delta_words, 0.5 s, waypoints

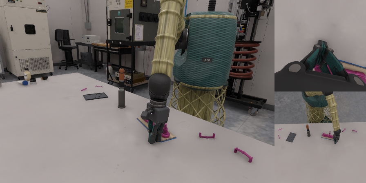R 85 412 633, -2 100 -1, -48 0 88, 0. Camera 429, 1 32 95, 100 -3 0

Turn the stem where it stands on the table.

R right 35 down 1 away 5 tipaway 1 ccw 14 tipright 1
